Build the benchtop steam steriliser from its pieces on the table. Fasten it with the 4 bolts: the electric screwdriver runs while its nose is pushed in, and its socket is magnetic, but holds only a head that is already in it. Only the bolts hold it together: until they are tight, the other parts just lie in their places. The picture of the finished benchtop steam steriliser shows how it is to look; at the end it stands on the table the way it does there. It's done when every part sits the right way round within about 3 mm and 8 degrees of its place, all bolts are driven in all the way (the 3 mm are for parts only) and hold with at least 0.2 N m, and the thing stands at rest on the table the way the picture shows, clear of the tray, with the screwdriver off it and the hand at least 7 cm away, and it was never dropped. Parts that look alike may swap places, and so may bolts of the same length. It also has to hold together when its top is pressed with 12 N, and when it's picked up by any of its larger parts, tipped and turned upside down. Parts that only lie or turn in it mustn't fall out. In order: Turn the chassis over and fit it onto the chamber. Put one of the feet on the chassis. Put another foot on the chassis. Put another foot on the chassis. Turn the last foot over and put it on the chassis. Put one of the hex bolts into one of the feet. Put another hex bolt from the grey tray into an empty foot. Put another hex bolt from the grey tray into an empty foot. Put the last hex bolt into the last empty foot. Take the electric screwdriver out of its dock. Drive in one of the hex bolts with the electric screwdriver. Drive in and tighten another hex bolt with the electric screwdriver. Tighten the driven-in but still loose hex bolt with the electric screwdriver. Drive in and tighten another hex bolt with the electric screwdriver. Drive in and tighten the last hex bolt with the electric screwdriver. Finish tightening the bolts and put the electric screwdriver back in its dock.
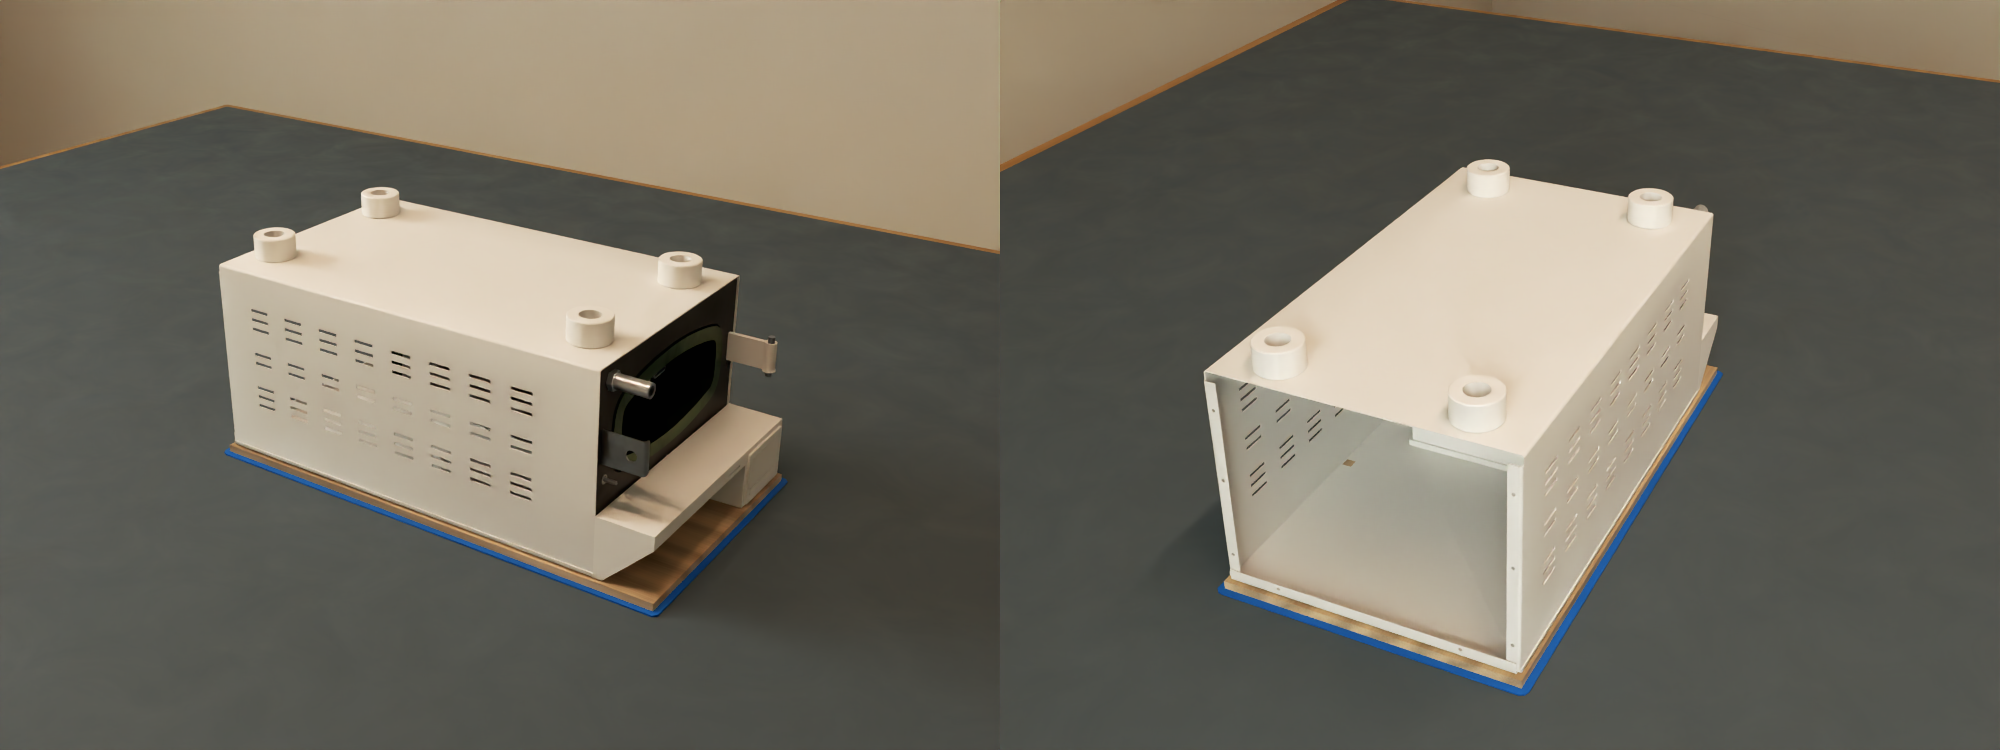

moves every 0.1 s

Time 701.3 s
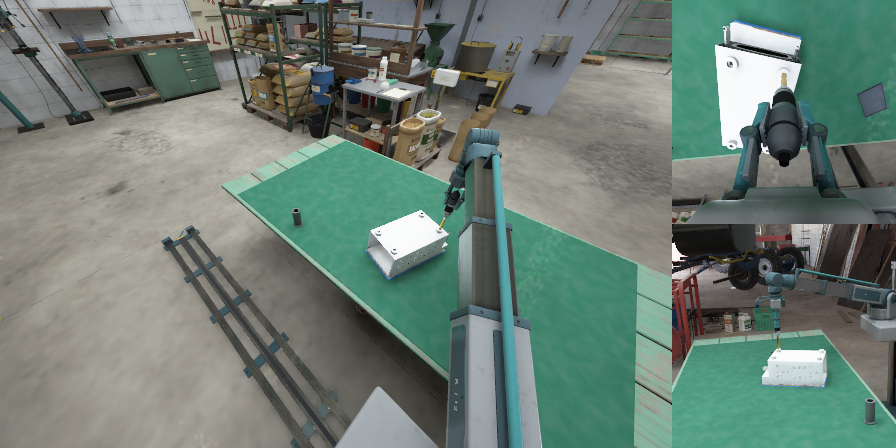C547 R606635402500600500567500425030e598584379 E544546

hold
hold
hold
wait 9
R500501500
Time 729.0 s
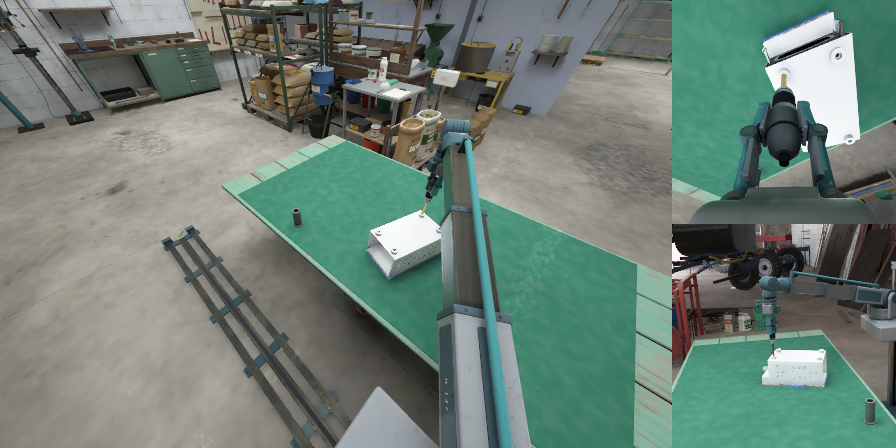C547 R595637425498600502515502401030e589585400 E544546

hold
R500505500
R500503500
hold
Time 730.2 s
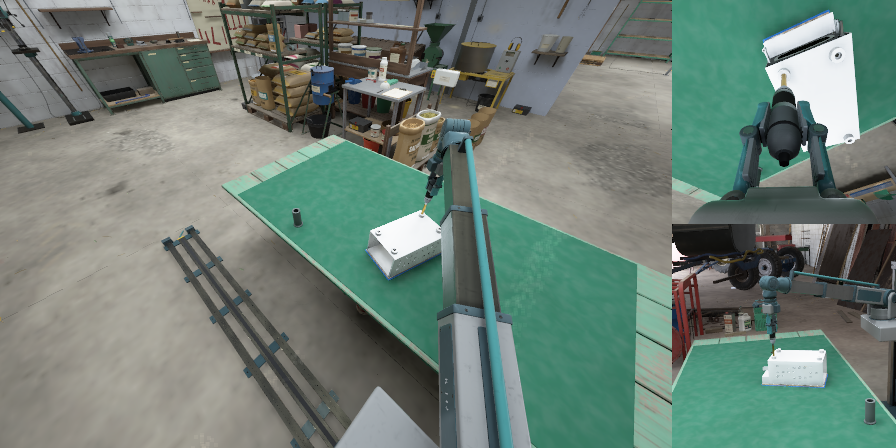C547 R595636425498600502515502401030e589584400 E544546

R501494500
R501491500
R502486500
R505484500
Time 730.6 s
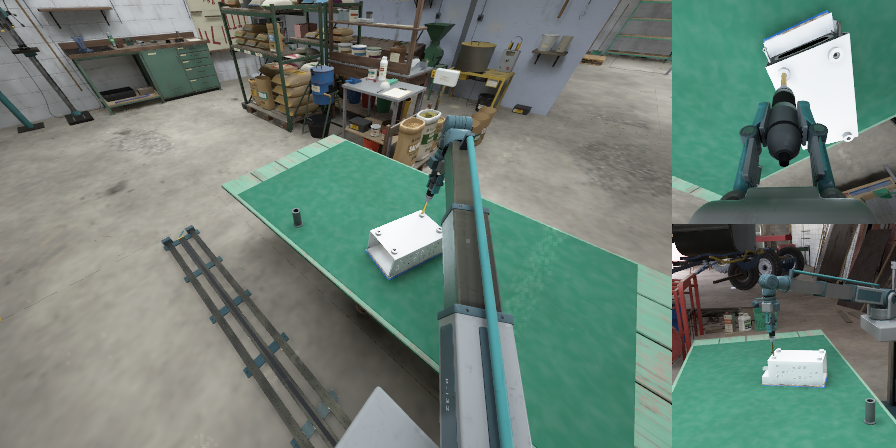C547 R595633424498600502515502401030e590582400 E544546

R505489501
R504494501
hold
hold
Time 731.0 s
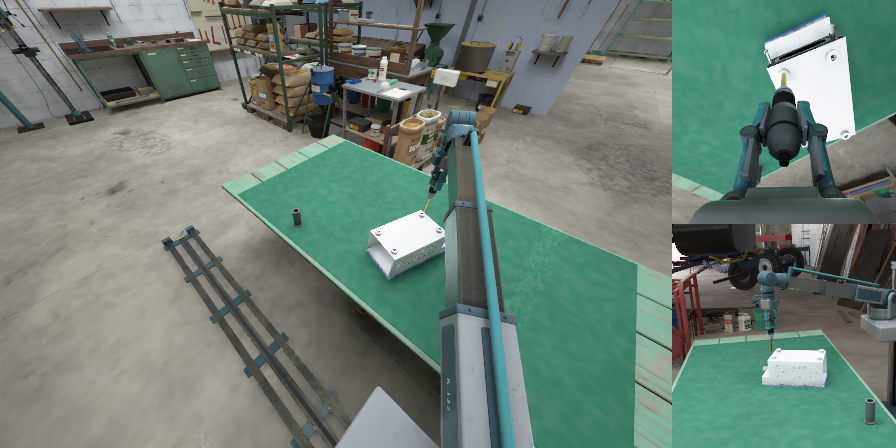C547 R597630425498600502515502401030e591579401 E544546

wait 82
R499499499
R496496497500499500500
R492493494500497500500
R483490488500493500500
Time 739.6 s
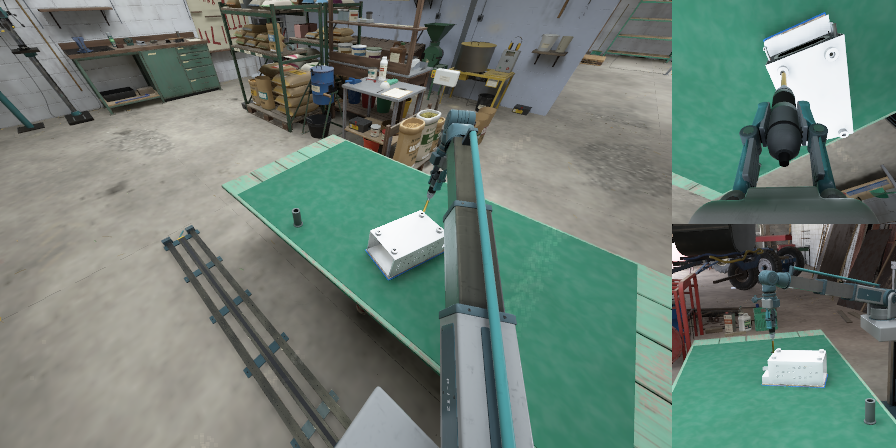C547 R595629423498600502517502401030e590578400 E544546

R473489481500489500500
R463490474500485500500
R456491469500482500500
R452493466500481500500
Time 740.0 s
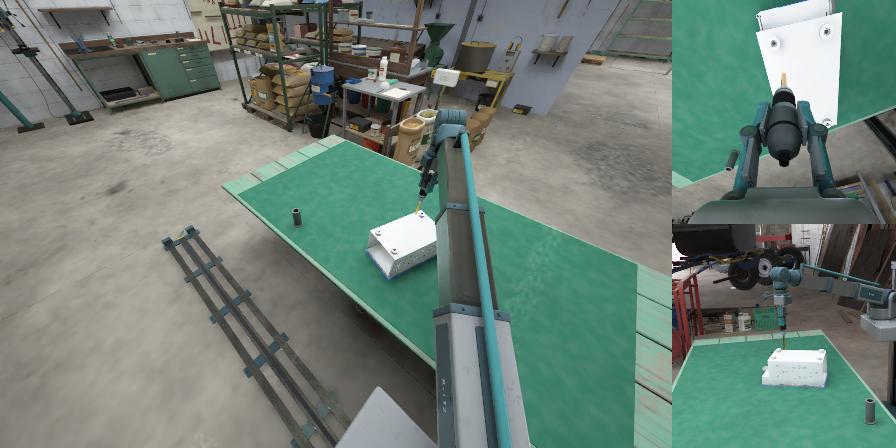C547 R582626414498600501535502406030e579576392 E544546

R452493465499481500500
R452494466499481500500
R453494467500481500500
R456495469500482500500
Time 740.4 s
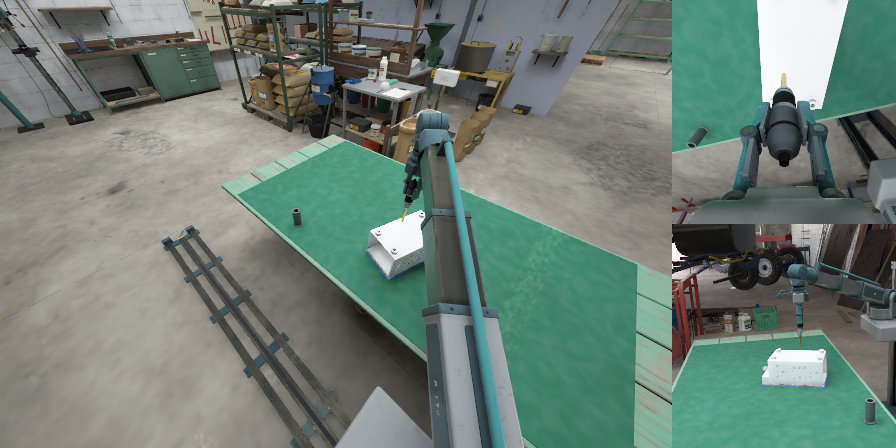C547 R565624402498600501556501417030e564575380 E544546

R460496473500484500500
R470497480499488500500
R479498486499492500500
R489499492
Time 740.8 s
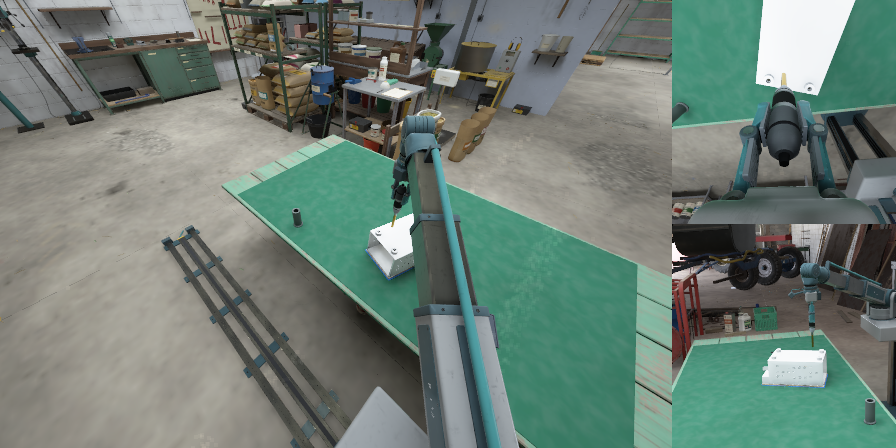C547 R555623395499600500567501426030e554574372 E544546

R495499496500498500500
hold
hold
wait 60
R497496501
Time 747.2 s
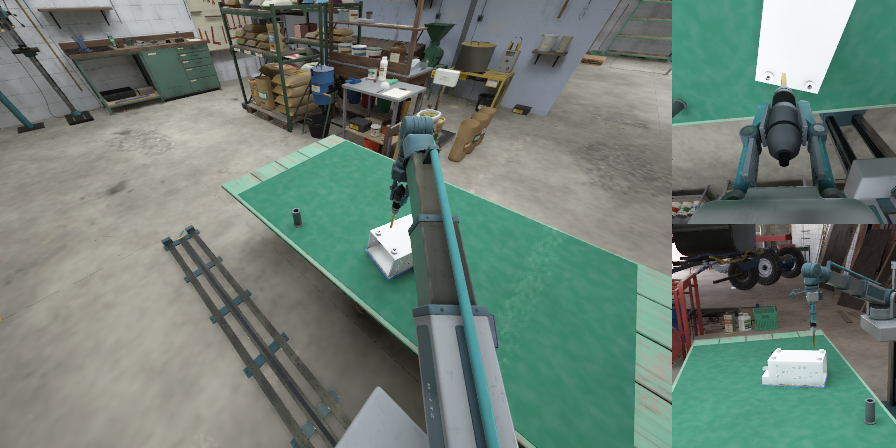C547 R554623395499600500568501426030e553574371 E544546

R493491504500501500500
R482488509500503500500
R469489515500505500500
R456494521500506500500
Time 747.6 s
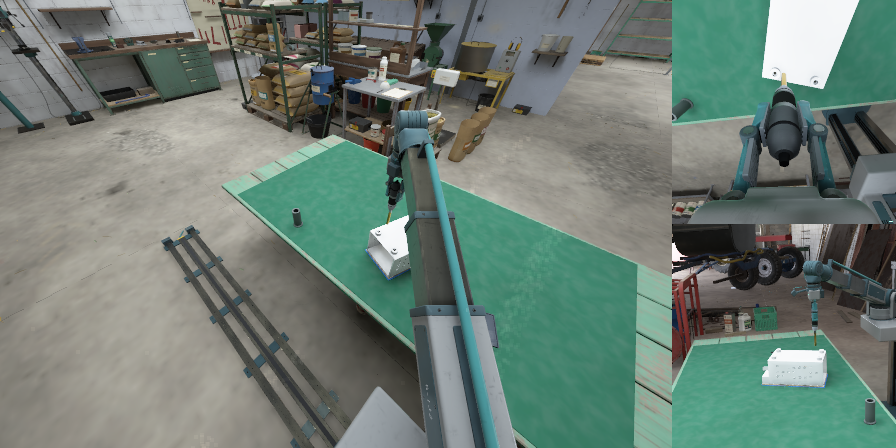C547 R550621397499600500566501425030e548571374 E544546

R448499525500506500500
R444502528500507500500
R442503528500507500500
R442504528500508500500
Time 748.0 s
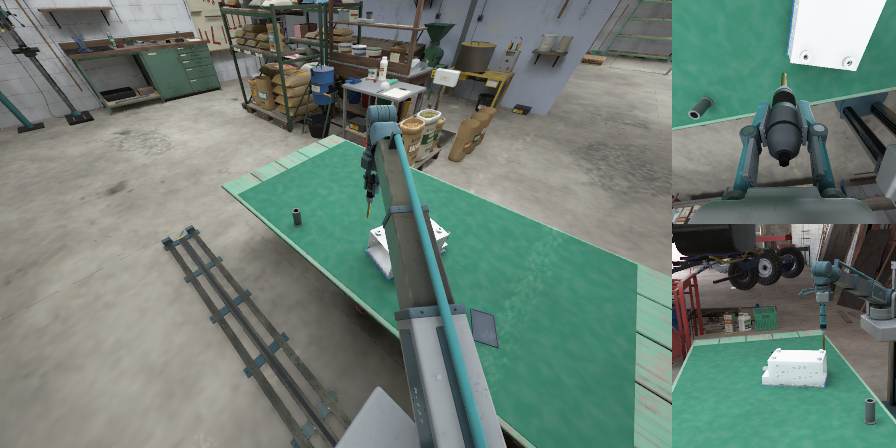C547 R530621407499600500559500419030e531571383 E544546

R442506526501508501500
R442508526501508501500
R443510527501507501500
R444510528500507500500
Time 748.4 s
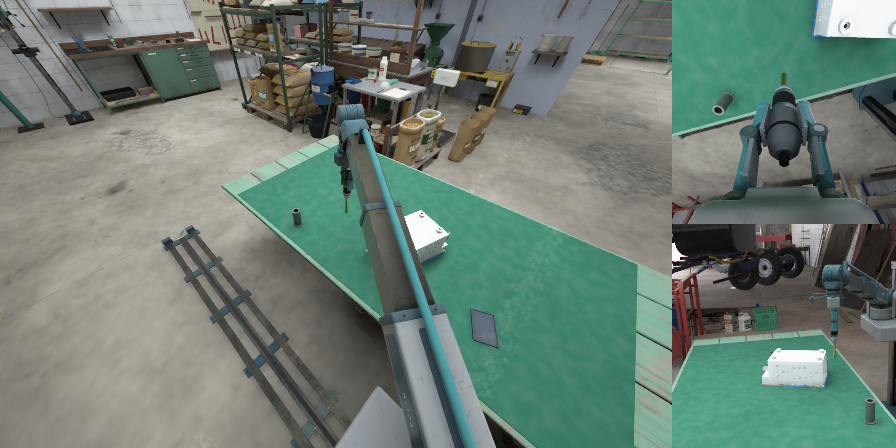C547 R509624416499600500551501414030e513573392 E544546

R443510528500507500500
R442511528500507500500
R442513528500508501500
R443514529500508501500
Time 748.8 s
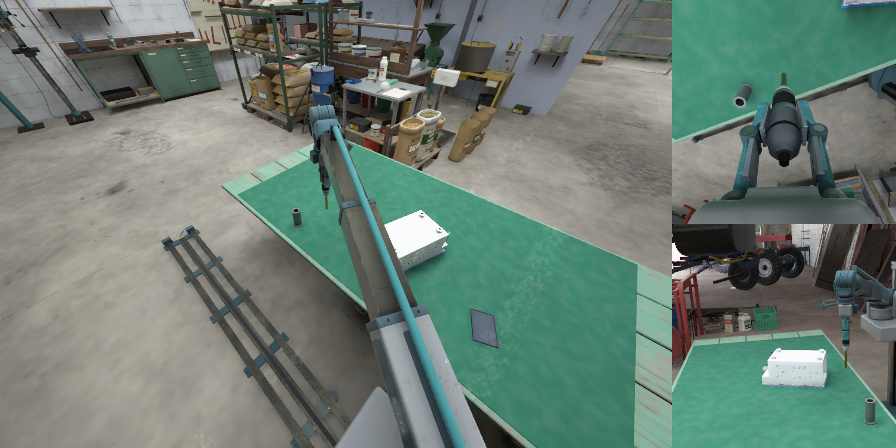C547 R489628426499600500543501410030e494577402 E544546

R443515529500507501500
R444517529500507500500
R445517527500507500500
R449518524501507500500
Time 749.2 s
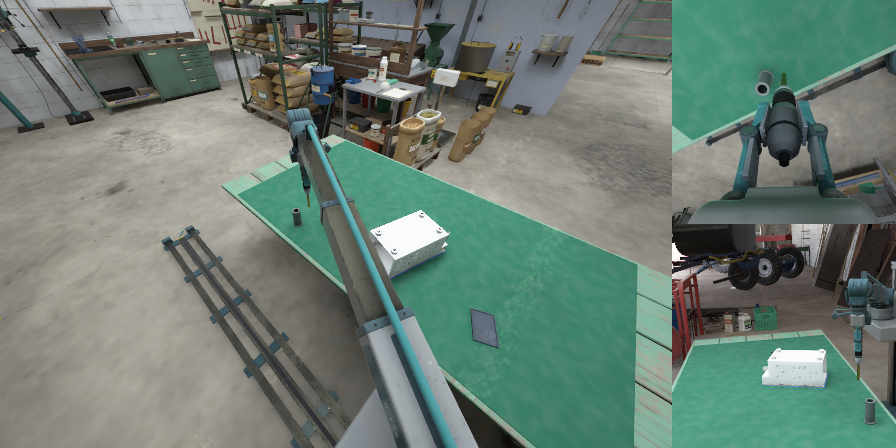C547 R469634436499600500535500406030e476582413 E544546

R454519522501506500500
R465518517501505500500
R476516512
R488512506500502501500
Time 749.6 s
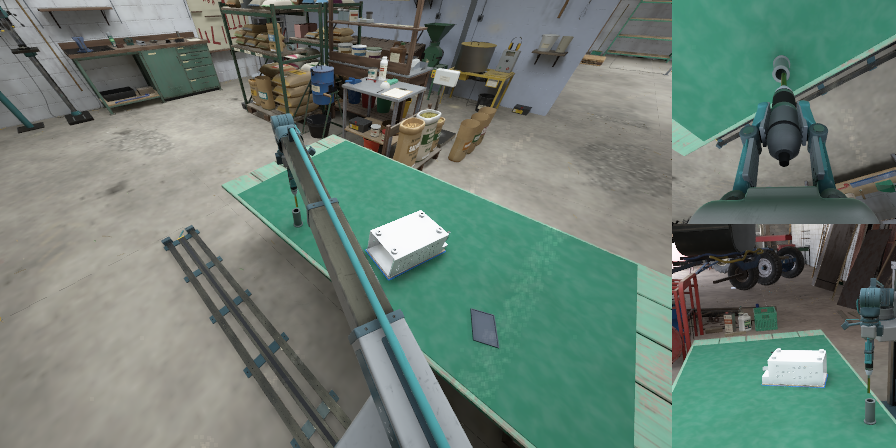C547 R455641442499600501529501404030e464588419 E544546

hold
hold
hold
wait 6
R500499500
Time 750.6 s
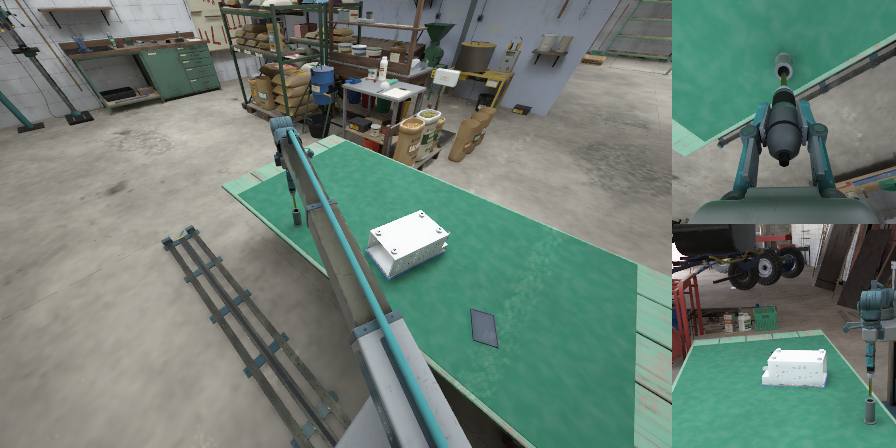C547 R454642443499600501528501404030e463589420 E544546

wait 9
R500502500
R500508500500500499500
R500516500
R500523500
